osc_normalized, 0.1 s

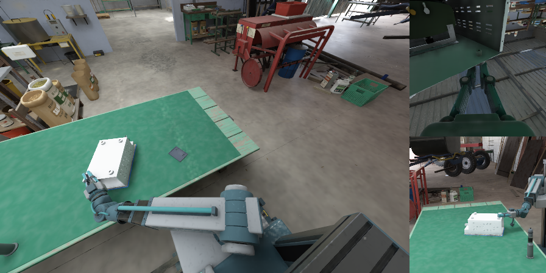R 562 510 162, 95 29 8, -29 96 2, 6. Base. Head -28 50. Camera 23 133 806, 57 -31 -76, -47 -88 0

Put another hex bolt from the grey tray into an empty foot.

[-0.009, -0.002, 0.000, 0.012, -0.007, 0.000, 0.99, 0.000, 0.000, 0.000, 0.000, 0.000]
